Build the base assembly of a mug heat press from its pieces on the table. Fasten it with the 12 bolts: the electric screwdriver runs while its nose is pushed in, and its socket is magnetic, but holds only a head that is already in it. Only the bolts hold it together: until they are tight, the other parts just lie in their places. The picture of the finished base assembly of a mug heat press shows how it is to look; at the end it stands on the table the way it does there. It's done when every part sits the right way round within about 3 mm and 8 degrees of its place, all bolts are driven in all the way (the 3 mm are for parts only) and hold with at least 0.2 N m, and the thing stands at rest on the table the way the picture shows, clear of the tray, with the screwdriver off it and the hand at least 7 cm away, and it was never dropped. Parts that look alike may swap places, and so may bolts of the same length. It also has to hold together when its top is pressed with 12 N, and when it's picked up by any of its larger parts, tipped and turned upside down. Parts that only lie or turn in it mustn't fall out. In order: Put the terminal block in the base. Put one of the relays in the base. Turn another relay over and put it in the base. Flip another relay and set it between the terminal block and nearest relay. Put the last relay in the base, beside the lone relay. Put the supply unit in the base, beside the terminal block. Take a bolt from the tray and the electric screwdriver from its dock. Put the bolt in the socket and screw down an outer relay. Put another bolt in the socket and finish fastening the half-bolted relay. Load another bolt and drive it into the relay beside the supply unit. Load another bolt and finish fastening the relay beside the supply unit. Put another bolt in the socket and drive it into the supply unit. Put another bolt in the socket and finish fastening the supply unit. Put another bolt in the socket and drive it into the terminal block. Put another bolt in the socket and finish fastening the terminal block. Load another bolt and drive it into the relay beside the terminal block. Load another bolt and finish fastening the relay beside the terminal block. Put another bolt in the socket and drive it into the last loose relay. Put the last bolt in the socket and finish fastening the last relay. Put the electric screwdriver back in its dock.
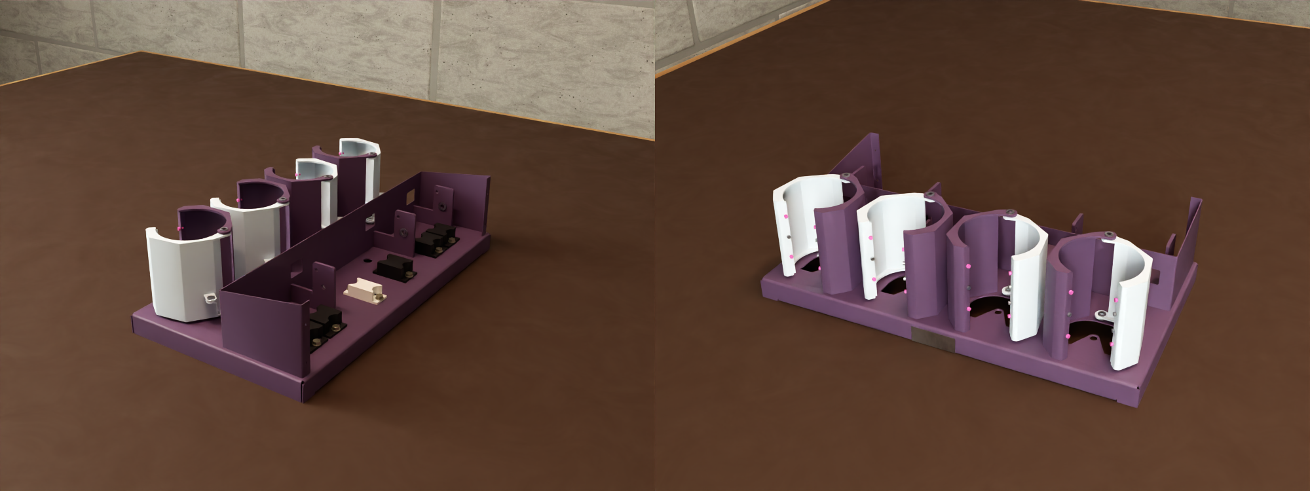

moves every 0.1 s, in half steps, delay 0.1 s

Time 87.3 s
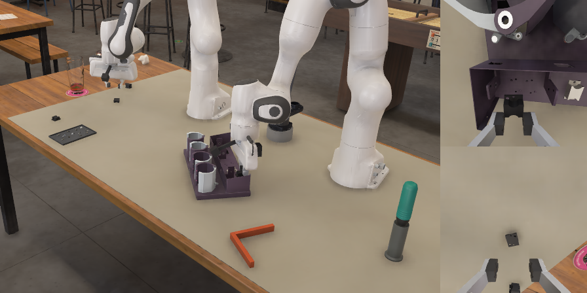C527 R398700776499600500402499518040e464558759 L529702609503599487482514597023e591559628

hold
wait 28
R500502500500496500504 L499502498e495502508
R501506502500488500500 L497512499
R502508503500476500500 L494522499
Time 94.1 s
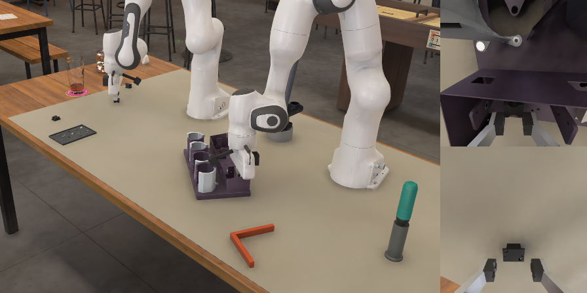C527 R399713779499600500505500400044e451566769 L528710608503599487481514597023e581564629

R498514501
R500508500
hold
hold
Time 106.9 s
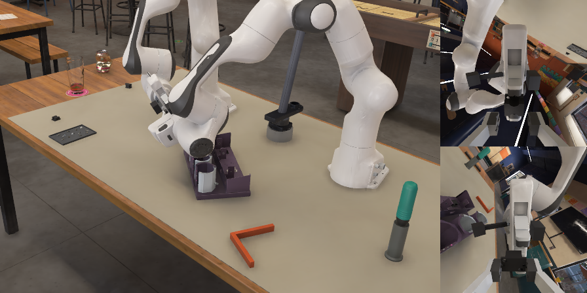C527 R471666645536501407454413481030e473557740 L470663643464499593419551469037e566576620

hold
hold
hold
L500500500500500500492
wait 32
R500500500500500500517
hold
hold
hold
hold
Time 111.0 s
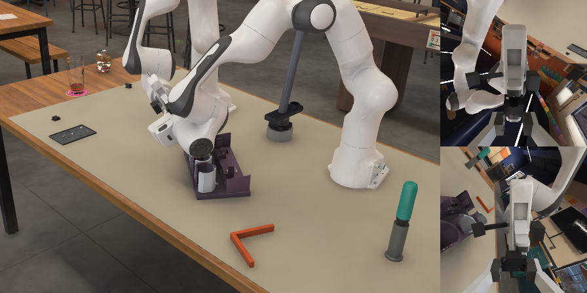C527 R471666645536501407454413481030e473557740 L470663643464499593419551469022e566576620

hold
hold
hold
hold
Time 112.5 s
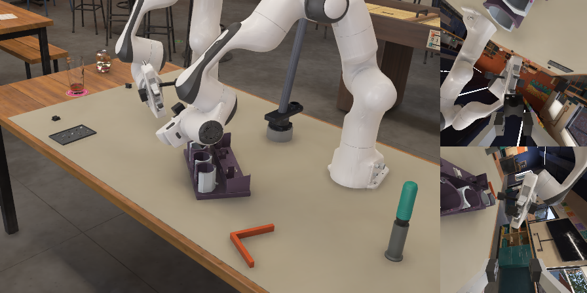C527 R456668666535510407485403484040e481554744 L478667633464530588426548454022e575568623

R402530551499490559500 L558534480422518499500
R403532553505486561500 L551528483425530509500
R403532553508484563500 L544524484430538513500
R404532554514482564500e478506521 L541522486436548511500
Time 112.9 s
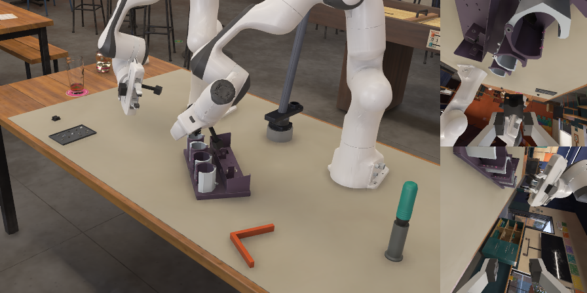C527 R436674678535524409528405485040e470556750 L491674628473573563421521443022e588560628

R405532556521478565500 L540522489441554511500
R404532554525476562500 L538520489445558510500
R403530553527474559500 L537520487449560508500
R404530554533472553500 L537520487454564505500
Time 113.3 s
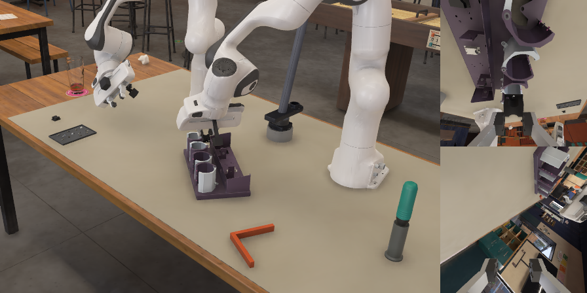C527 R413681691530554421574434483040e465558754 L500679625485594532403492479022e595557631

R405530556538472550500 L535518485459566502500
R408530557538474542500 L537520487464570499500
R408528557541478536500 L537522487467570497500
R406528558544486529500 L539522487474572495500
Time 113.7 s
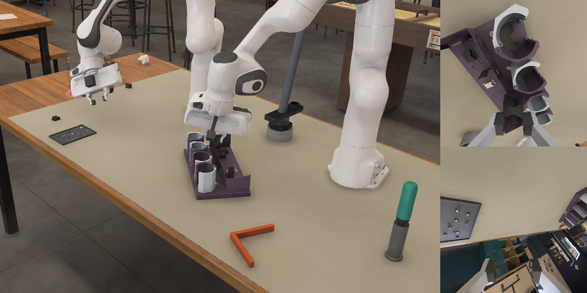C527 R396687702523577440592463488040e461560755 L506682622493599511404491525022e597556631

R408528557545492524500 L541520486478574495500
R405528556543498520500 L545520486481574493500
R404528554541500517500 L545522486482574490500
R404528554537500515500 L548526482485572488500
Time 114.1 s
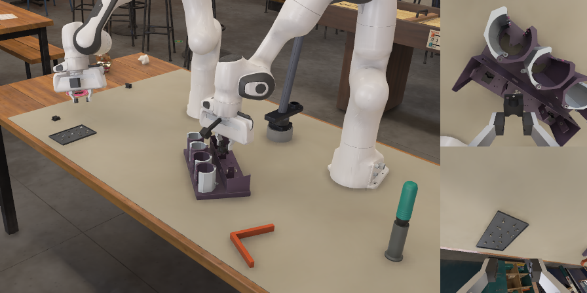C527 R377692714512594469598483487040e453564755 L515687619499600496432502573022e599556630

R407528555534500514500 L551530480486570485500
R414528551529500513500e453538492 L546542483488552488500
R423526543522500510500 L536554490493532493500
R438522536514500508500 L522552494498514497500e455516511
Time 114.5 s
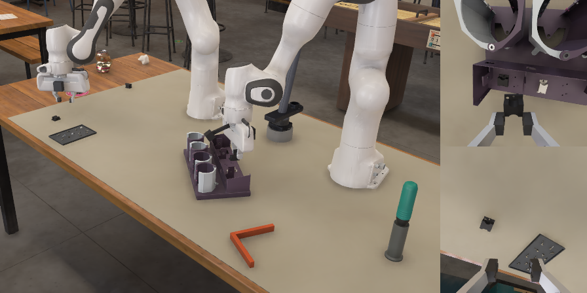C527 R356698727503600494599497484040e440573753 L526695616503599484478516596022e596557629

R453514527509500506500 L508538497
R472508515 L502522499
hold
R500502500501500502500 L500500500
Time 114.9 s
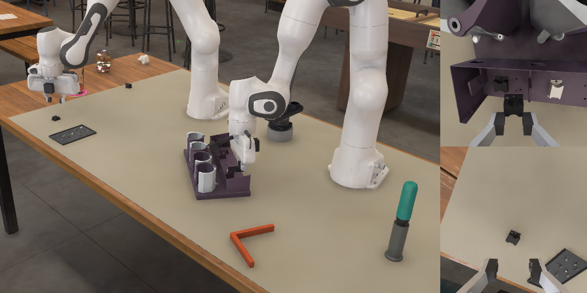C527 R347700732500600499599500484040e437576752 L528702615503599484481517597022e590559631

R500500500
hold
hold
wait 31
R500506500500506500497 L497506499
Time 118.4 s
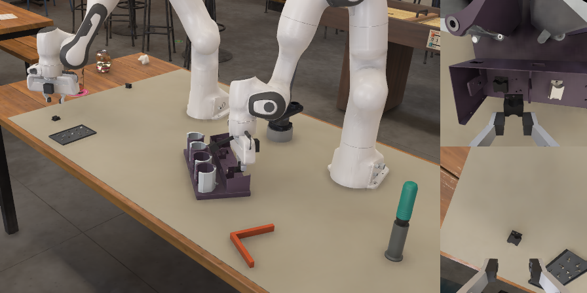C527 R347700732499600500599501484040e437576752 L528702615503599484481517597022e591559631

R503516501500518500507 L496516498
R504528500500534500500 L494522499499500498500
R505536497500554500500 L493524497
R507538496500556500500 L494522499
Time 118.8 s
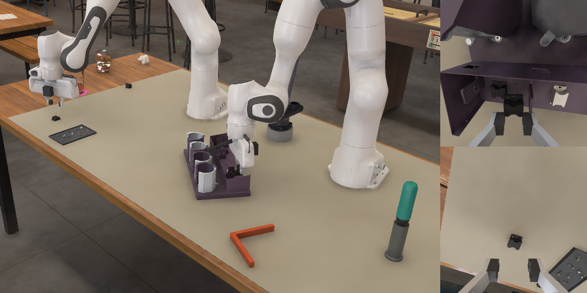C527 R348706731499600500592501460037e435578750 L527706615504599483481517597022e586561632

R506532499502542499500 L497522499
R502522499500524500500 L497516499
R501510497500510500500
hold
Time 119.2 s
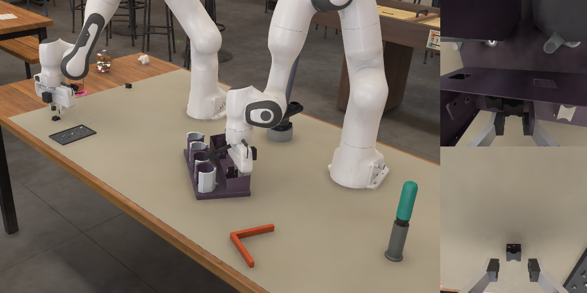C527 R349711731499600500581500441037e433581748 L527709614504599483481517597022e582563633

hold
hold
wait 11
R500502500
R500510500 L499502503
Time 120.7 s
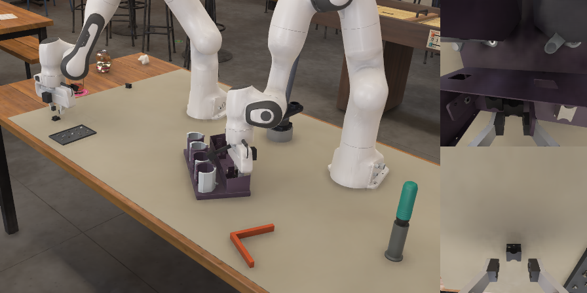C527 R349710731499600500581501441037e433581747 L527709614504599483481517597022e582563633

R503518501 L499506503
R503522501 L499506503
R500520500 L500504500
R498514501 L500502500
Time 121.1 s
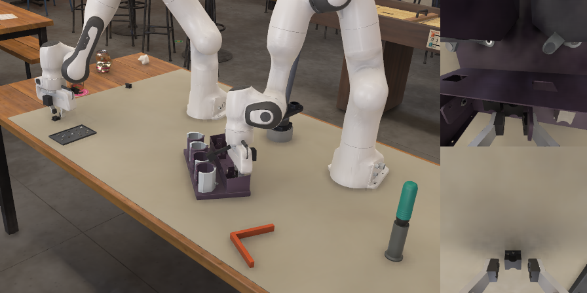C527 R349714731499600500581500441037e432582747 L526710615504599483481517597022e581564633

R498510501
hold
hold
hold
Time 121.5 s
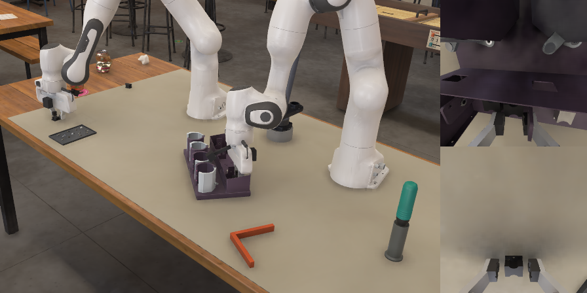C527 R349716731499600500581500441037e431584747 L526710615504599483481517597022e581564633

R500500500500500500480
hold
hold
hold
hold
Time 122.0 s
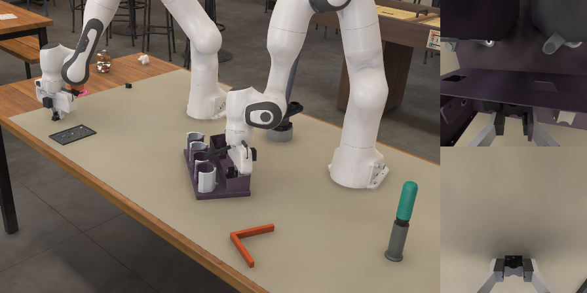C527 R349716731499600500581500441022e431584747 L527710615504599483481517597022e581564633

hold
R500498500500500500492
hold
R500494500
R500484500
R498474501
R498470501
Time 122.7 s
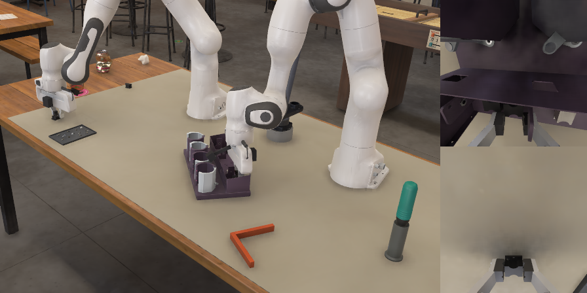C527 R349714731499600500581501441022e431583747 L527710615504599483481517597022e581564633

R500478500
hold
hold
hold
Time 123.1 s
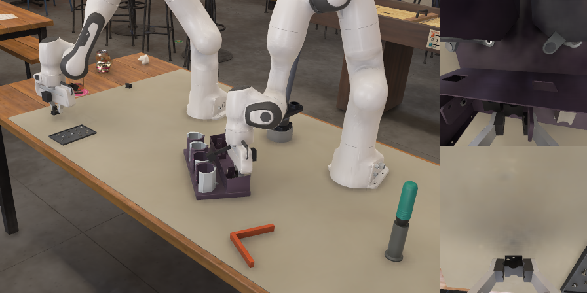C527 R349710731499600500581501441022e433580748 L527710615504599483481517597022e581564633

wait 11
L498502501500500500515
L498502501500500500507
hold
hold
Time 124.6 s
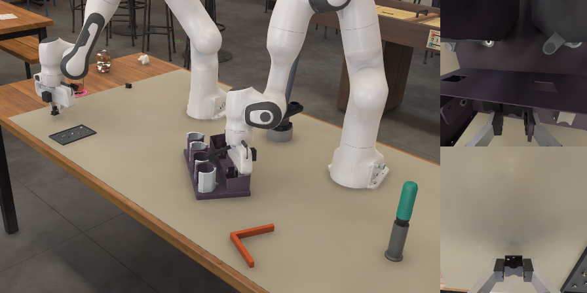C527 R349710731499600500581501441022e433580748 L526710615504599483481517597029e581564633

L502500499
hold
hold
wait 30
R502490499 L500492500
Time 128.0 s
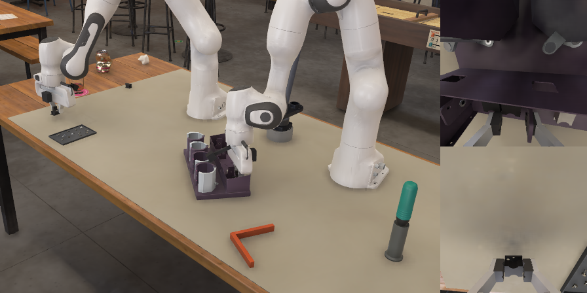C527 R349710731499600500581501441022e433580748 L527710615504599483481517597029e581564633

R506478499 L500482500
R526464489501502502500 L501464502
R555456475502504499500 L506448501
R574448464503506501500 L507434500503500501500
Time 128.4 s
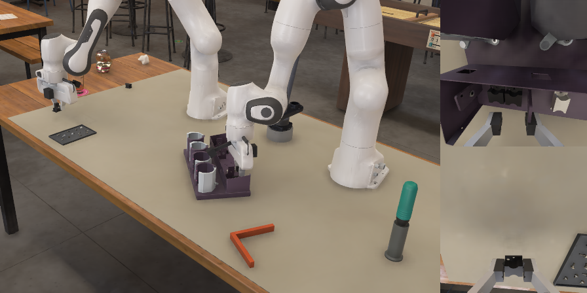C527 R353705730499600500580501440022e436577747 L527705615504599483481517597029e585562632

R581448464503506501500 L510428496
R585448459502506499500 L523432476504500500500
R586448456503508498500 L542440450504500500500
R588450453504510500500 L556450430507498500500
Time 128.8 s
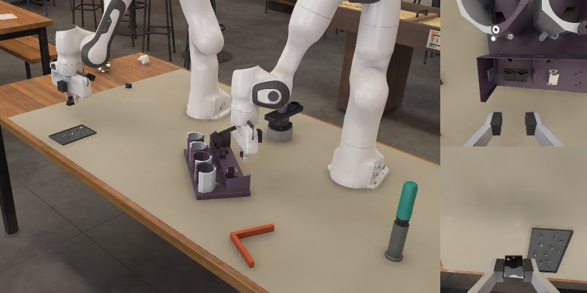C527 R372692720498600502576503435022e455563746 L532690610503599486482514597029e608554626

R589458450504510500500 L560456423507498500500
R587466444504512500500 L564458421507500500500
R587472439504512500500 L565456422507500500500e610506477
R587478435504512500500 L566454424510498501500
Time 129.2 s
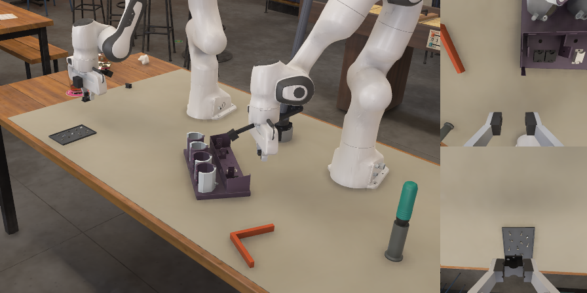C527 R388685710497600505571505429022e467558746 L543681596501600491482510598029e624553622

R584484431504512500500 L565454427510498501500
R581492429504512500500 L565454427507498500500
R580498427503512501500 L564454425506500499500
R581502429504514502500 L561456427504500500500
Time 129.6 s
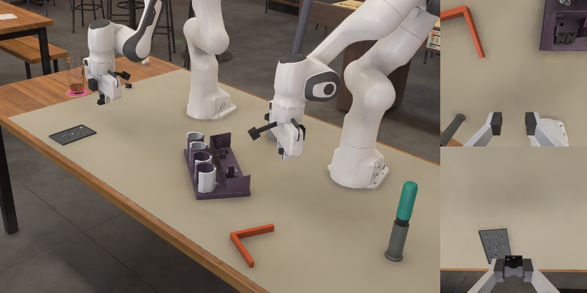C527 R406682696497600508564508423022e477555746 L557672581500600497481503598029e647557621

R582500431504514502500 L557458432504498500500
R584500434504514502500 L545466444
R587500439504512500500 L531476459e523510507
R587498444506512501500 L517488478
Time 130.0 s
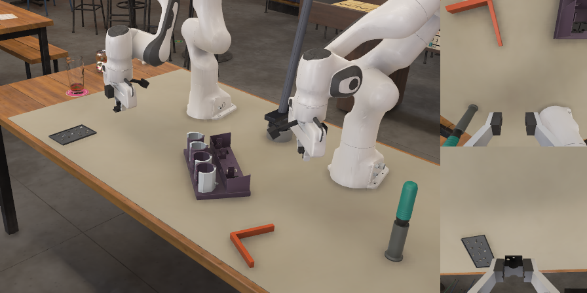C527 R426683680496599512553512416022e483554743 L568663567499600500481500598029e660561625

R590498447504514502500
R593500452504514502500 L501500497
R596502454504512502500
R600502452504512502500
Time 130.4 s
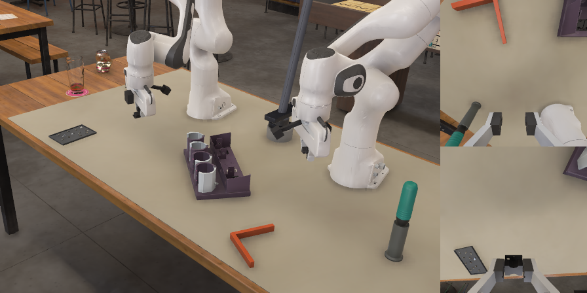C527 R446682670495599516544516412022e487554741 L569663566500600500481500598029e660561625

R602500451503512501500
R603500453503512501500
R603500457504512502500
R603506465504512502500
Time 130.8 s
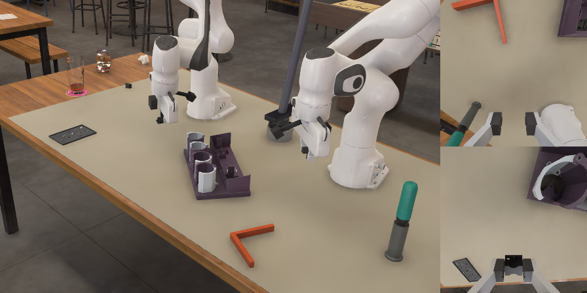C527 R465683661495598518536519409022e489555739 L569663566500600500481500598029e660561625

R601510473503510501500
R602516479503510501500
R606522486504510502500
R608526492502508503500
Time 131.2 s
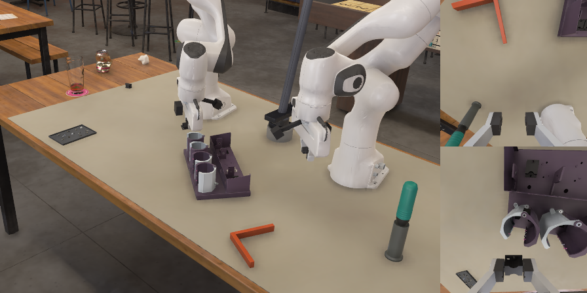C527 R490686655494597522526523406022e490556732 L569663566500600500481500598029e660561625

R607528498501506502500
R605530503500506500500
R602530505502506499500
R585538504e492522453
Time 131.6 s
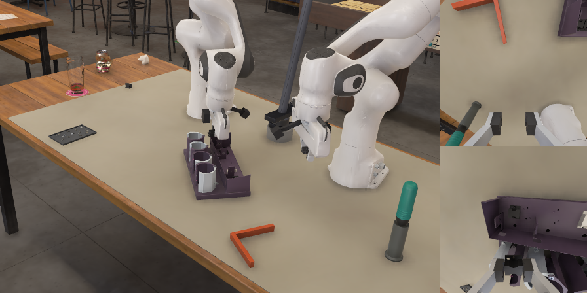C527 R510691655494597523521524405022e491558727 L569663566500600500481500598029e660561625

R559550504500502500500
R531552504
R512542500
R500524500
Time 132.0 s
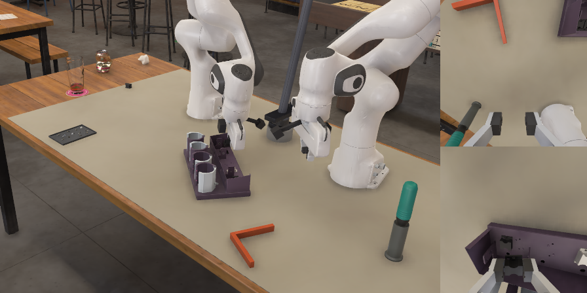C527 R521701656494597524520525405022e489564716 L569663566500600500481500598029e660561625

R498510501
hold
hold
hold
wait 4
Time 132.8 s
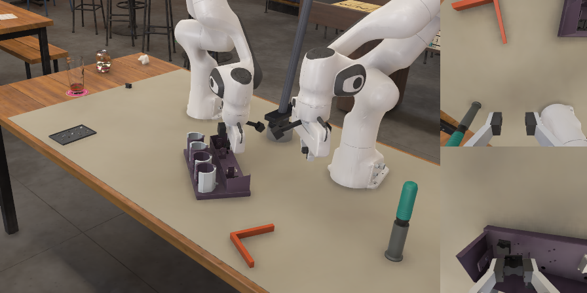C527 R521703656494597523520524405022e489565714 L569663566500600500481500598029e660561625

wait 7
R497508499499500503500
R496518500497498507500
R496524500
R496522500498498504500
R496520500
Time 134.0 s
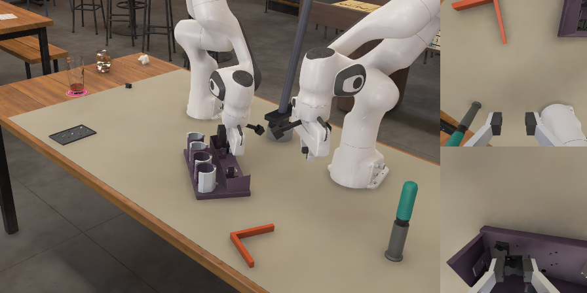C527 R520706656491597522520523405022e489567712 L569663566500600500481500598029e660561625

R497516499
R499510498
hold
hold
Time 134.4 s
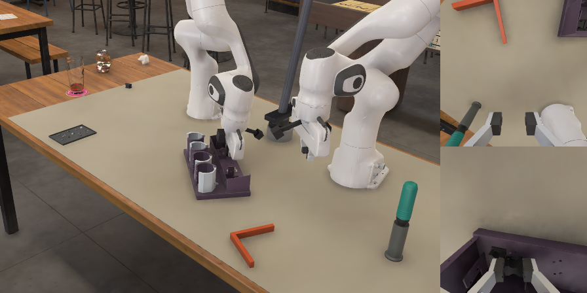C527 R519709656490597522520523405022e488569709 L569663566500600500481500598029e660561625

R500500500
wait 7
R500504500
R498506501
R498506501
R500504500
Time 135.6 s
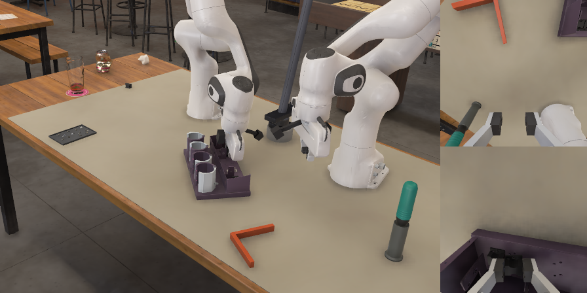C527 R519710656490597522520523405022e488569708 L569663566500600500481500598029e660561625

hold
hold
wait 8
R500502500500500500515
R500502500500500500506
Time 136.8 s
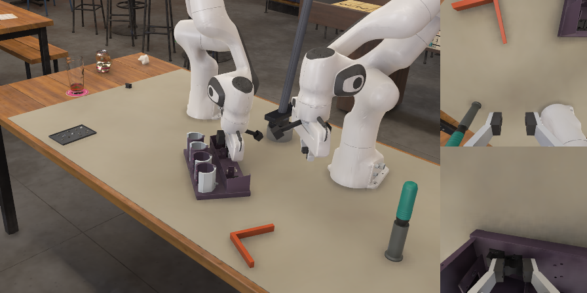C527 R519711656490597522520523405022e488569708 L569663566500600500481500598029e660561625

hold
hold
hold
hold
hold
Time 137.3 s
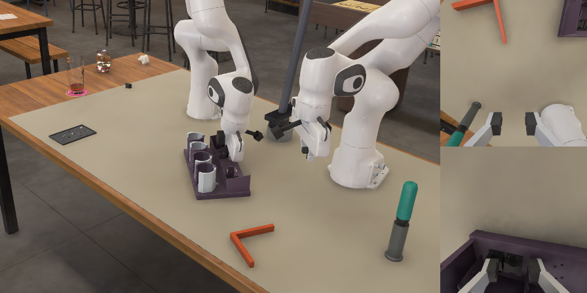C527 R519711656490597522520523405037e488569708 L569663566500600500481500598029e660561625

hold
hold
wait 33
R500492500
R500482500
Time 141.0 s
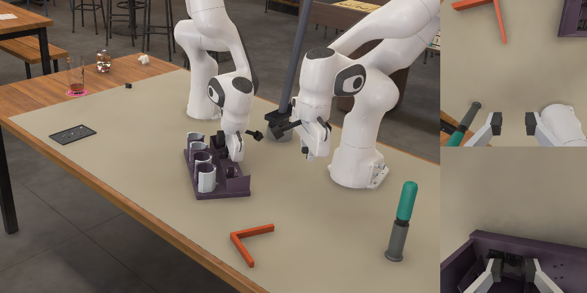C527 R519711656490597522520523405028e488569708 L569663566500600500481500598029e660561625

R502466499
R506452501
R507440500
R506432501500502500512
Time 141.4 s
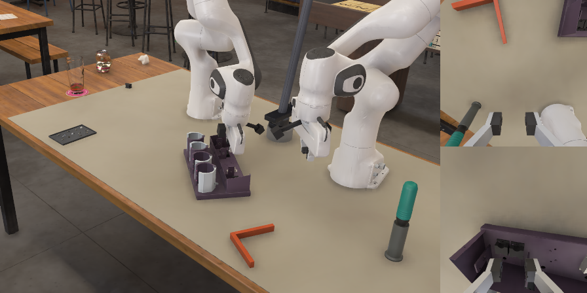C527 R520703656490597521520523405028e490565713 L569663566500600500481500598029e660561625

R478438495498504501500
R440456490498506501500
R408474489500508500500
R398482490498508501500
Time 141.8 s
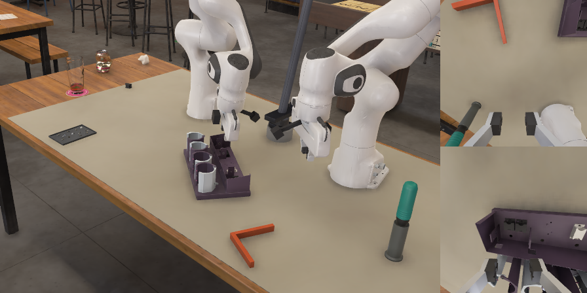C527 R512692655490597520517522404040e492559724 L569663566500600500481500598029e660561625

R395488501498510501500
R395494516498510501500
R400496532497510502500
R404496543497510502500
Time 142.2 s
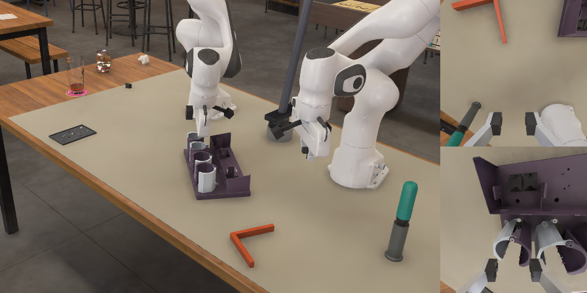C527 R490689656491598519511520403040e490557730 L569663566500600500481500598029e660561625

R406496549497512502500
R407498551497514502500
R408498550497514502500
R407498548497512502500
